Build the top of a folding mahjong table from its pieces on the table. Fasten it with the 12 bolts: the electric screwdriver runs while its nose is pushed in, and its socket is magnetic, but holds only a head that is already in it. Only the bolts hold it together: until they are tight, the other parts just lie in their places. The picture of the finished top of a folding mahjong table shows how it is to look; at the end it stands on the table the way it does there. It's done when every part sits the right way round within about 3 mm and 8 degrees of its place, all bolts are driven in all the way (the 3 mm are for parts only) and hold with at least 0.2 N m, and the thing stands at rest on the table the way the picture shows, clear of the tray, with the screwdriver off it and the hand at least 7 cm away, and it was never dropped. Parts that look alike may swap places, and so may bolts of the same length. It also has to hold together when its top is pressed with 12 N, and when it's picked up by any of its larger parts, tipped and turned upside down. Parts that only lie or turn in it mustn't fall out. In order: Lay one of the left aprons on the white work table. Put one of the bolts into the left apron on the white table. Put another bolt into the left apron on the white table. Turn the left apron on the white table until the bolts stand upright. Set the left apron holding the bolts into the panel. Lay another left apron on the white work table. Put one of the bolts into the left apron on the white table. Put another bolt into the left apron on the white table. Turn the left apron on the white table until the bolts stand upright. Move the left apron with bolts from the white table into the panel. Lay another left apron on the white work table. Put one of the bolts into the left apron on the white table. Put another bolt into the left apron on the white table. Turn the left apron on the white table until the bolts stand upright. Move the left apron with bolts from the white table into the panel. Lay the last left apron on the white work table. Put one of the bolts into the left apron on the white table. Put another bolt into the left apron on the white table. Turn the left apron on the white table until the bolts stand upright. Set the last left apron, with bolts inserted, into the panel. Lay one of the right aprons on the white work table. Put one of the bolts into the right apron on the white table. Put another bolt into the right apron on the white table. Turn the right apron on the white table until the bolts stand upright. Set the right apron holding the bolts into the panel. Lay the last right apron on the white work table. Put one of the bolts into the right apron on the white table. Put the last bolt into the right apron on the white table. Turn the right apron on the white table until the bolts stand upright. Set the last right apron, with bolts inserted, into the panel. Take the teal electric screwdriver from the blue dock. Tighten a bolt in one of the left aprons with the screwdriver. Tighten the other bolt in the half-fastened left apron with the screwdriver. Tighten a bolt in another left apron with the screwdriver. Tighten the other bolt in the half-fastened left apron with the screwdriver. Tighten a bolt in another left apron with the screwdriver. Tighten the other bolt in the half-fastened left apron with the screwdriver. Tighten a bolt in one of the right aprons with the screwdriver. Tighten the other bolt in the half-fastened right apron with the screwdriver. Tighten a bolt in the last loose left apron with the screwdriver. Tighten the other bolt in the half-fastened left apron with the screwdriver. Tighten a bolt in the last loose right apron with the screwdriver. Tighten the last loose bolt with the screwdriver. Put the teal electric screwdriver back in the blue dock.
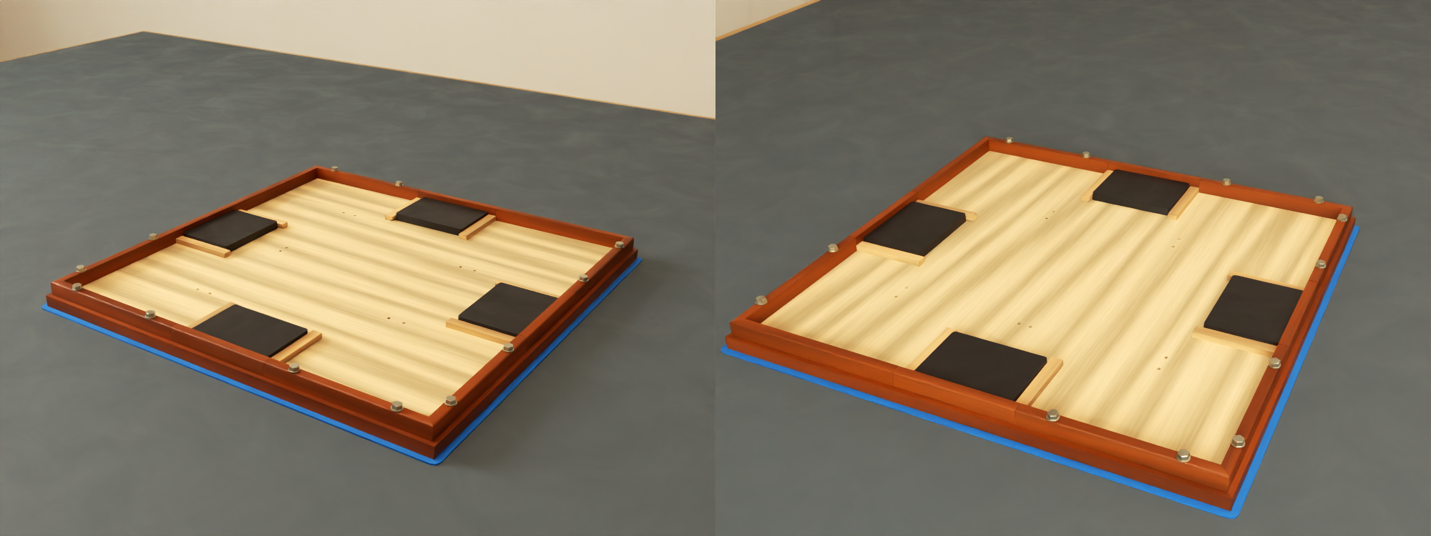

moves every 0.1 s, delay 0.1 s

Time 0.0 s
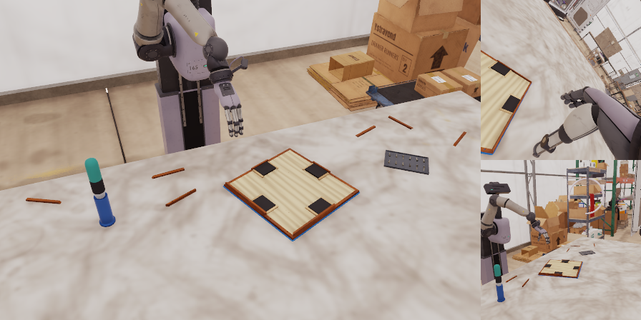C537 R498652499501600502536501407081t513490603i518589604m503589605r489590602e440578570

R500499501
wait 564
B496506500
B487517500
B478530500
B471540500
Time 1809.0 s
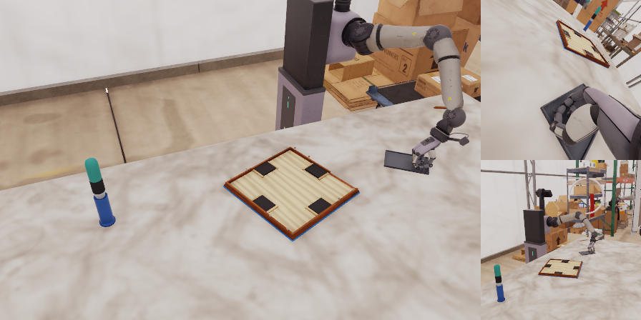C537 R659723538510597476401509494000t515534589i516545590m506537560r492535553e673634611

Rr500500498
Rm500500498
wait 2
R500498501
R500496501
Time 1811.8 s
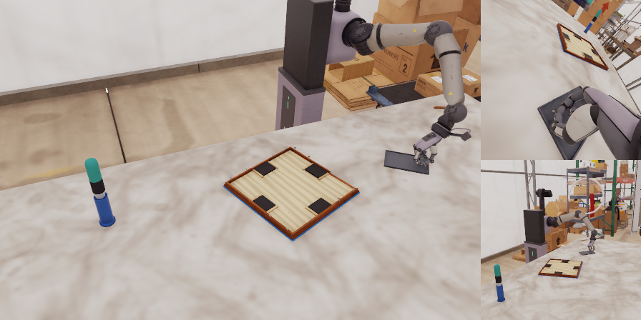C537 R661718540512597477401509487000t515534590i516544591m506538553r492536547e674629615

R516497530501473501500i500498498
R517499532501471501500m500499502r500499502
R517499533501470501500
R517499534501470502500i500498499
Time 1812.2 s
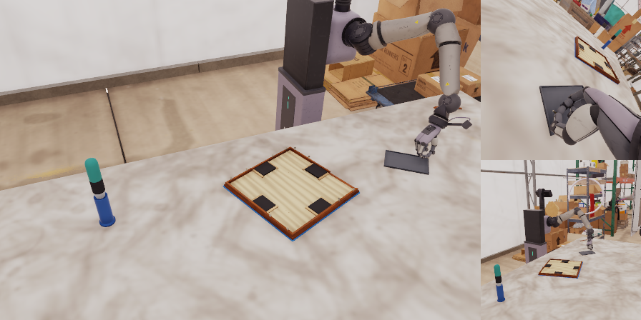C537 R666718551517597483411508455000t515534590i516545591m506537555r492535549e677622624

R518499534501470502500m500500501r500500501
R519499532501470501500
R521500529500470501500
R523499526500470501500m500500501
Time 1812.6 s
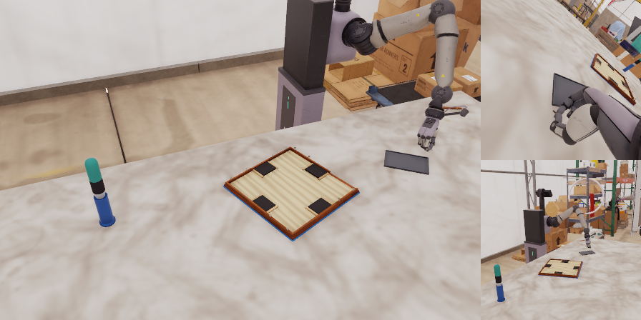C537 R672718562521597491433507426000t515534590i516545591m506537556r492535550e679617633

R525499525500470501500
R526499524500470501500
R526499524500470501500
R526499524500470501500
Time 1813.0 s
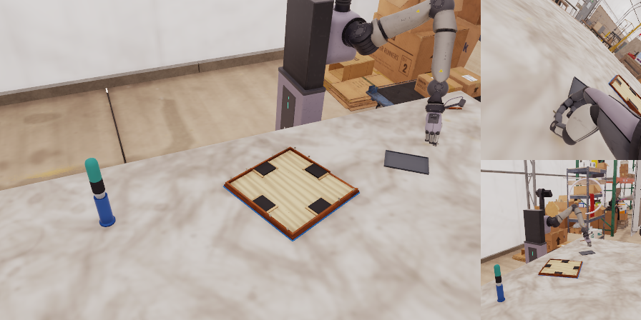C537 R681718571521598498464506407000t515534590i516545591m506537557r492535550e680615640

R527499524500470501500e504499516
R527499524500470501500
R526499525499470501500
R527499527499470501500
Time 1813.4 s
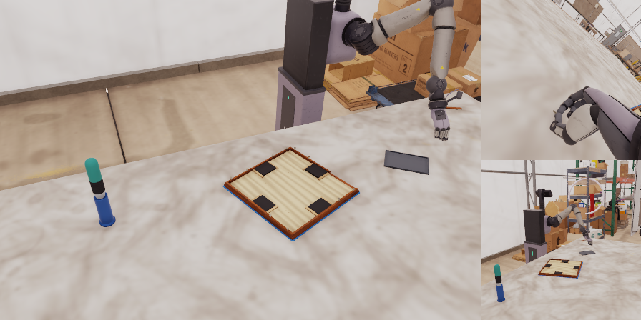C537 R690717579519598505499505400000t515534590i516545591m506537557r492535550e681615646

R527499528499469501500
R526500529499469501500
R526500529499470501500
R527500529499470500500
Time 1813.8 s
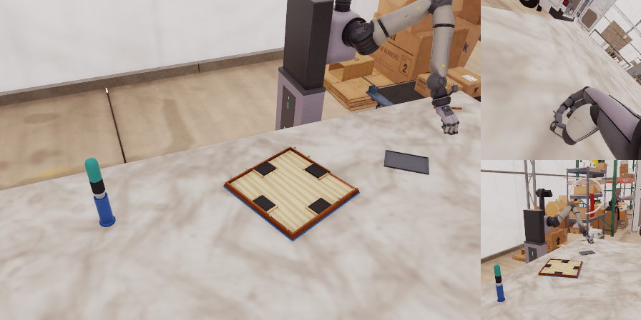C537 R700718589515598509535504407000t515534590i516545591m506537557r492535550e682616651

R527499528499470500500
R524499530499470500500
R519498533499470500500
R513498538499470500500
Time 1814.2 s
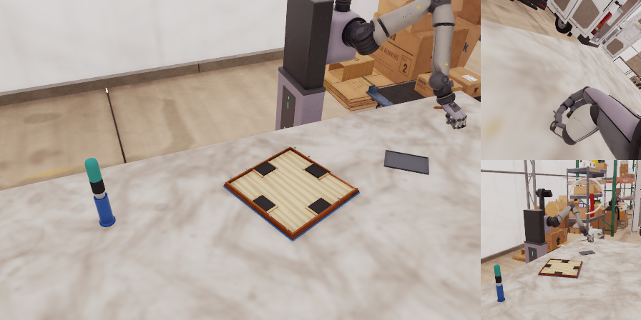C537 R707718597511599512563503422000t515534590i516545591m506537557r492535550e682615654

R507499543499470500500e501501519
R503499545498470500500
R501500546499470500500
R500500547499470499500
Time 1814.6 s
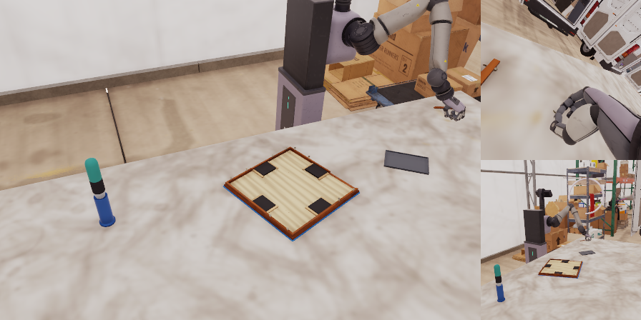C537 R710717612506599513586501450000t515534590i516544591m506537557r492535550e682615660

R500500547499469499500
R500501545499471499500
R500504541499475500500
R499508532500482500500
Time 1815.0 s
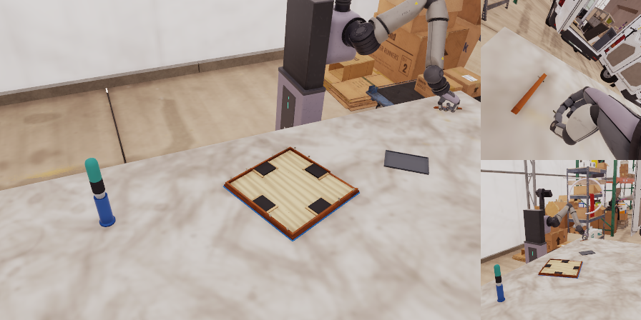C537 R710718628502599513599500483000t515534590i516544591m506537557r492535550e681615667

R499511520500490500500
R499511510
R500508504500499500500
hold
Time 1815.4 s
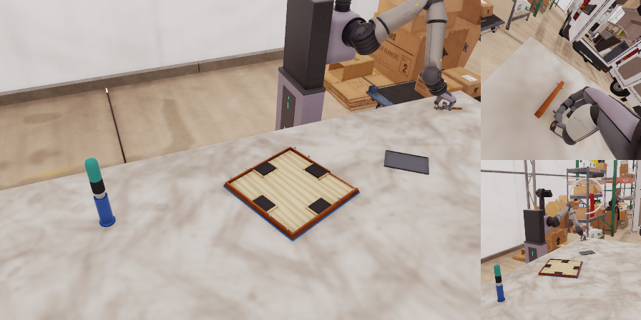C537 R710721634500599513600500496000t515534590i516544591m506537557r492535550e682618669

R499501501
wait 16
R500500501
R500501502
R501502503
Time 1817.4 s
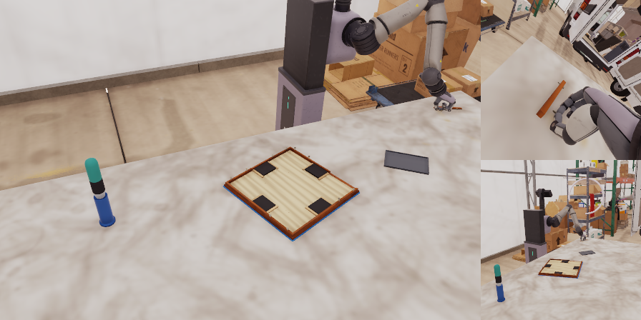C537 R710722635500599513600500496000t515534590i516544591m506537557r492535550e683618669

R501502504
R501502505
R501501505
R500500505
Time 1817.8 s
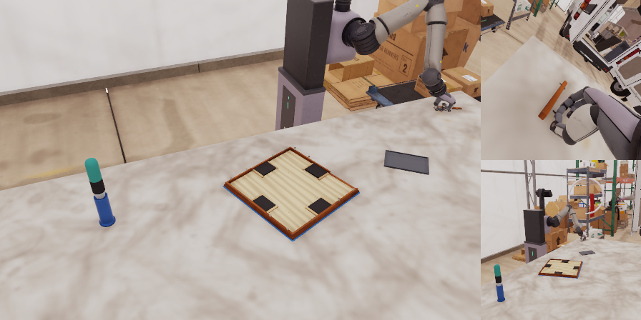C537 R710723636500599513600500495000t515534590i516544591m506537557r492535550e683619670

hold
R499499503
R499498503
R498498503
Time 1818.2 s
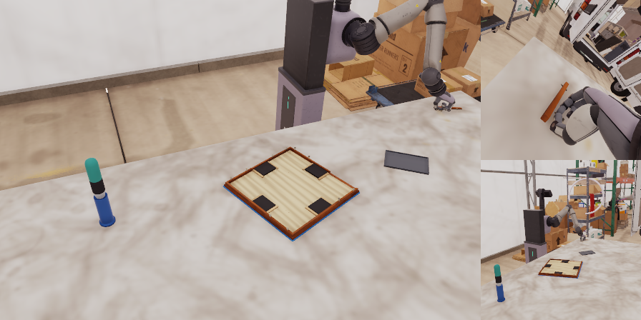C537 R710723637500599513600500496000t515534590i516545591m506537557r492535550e683619671

hold
R500499502
R501500502e500503505
R501501503
